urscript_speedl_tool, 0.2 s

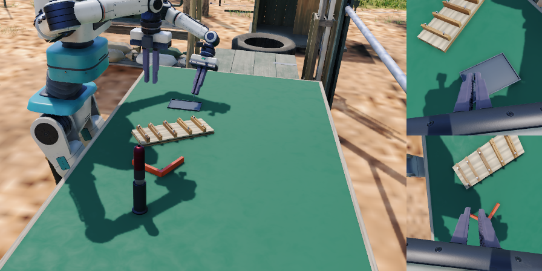R -148 551 1425, 0 100 1, 97 0 -24, 18. L 8 766 1852, -25 80 -54, -90 0 43, 6. Base. Camera 1598, 3 47 88, 100 -6 0

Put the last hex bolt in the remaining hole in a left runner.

speedl(in_tool([0.000, 0.000, 0.000, 0.00, 0.00, 0.00]), a=5) # right
rq_move(219) # right
speedl(in_tool([0.086, -0.002, 0.045, -0.29, -0.47, 0.46]), a=5) # left
rq_move(255) # left
set_base([0.000, 0.000, 0.00])
